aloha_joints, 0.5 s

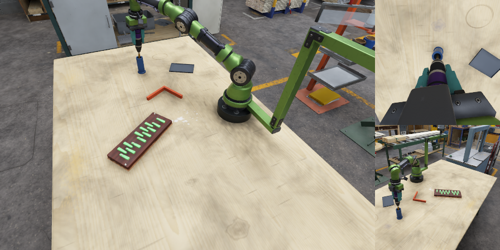R joints 52 56 -25 32 -12 105 -18, 313 -518 956, 6 -10 -99, -98 -18 -4, 37. Camera 520 583 1430, -29 -63 -72, -91 41 1
[0.903, 0.983, -0.435, 0.565, -0.212, 1.839, -0.318, 0.39]

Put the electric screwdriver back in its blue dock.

[0.929, 1.098, -0.425, 0.469, -0.213, 1.866, -0.316, 0.28]
